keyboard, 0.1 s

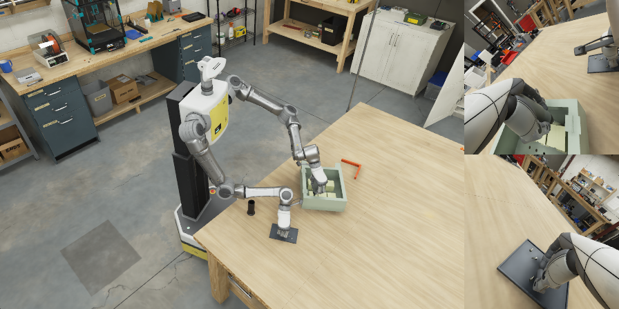R 268 1550 1034, 0 100 0, -16 0 -99, 0, tips 18 42 121, 20 59 122, 7 47 76, -11 44 68. L 458 1425 1244, 0 100 8, -49 -7 87, 21, tips 15 -31 133, 26 -69 134, 6 -69 133, -11 -46 60. Base. Camera 1554, -1 68 74, 100 1 0

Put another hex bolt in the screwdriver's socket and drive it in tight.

R> thumb 0 1 -1 index 0 -2 -1 middle 0 0 -2 ring 0 0 -2 L> f1 w1 x15
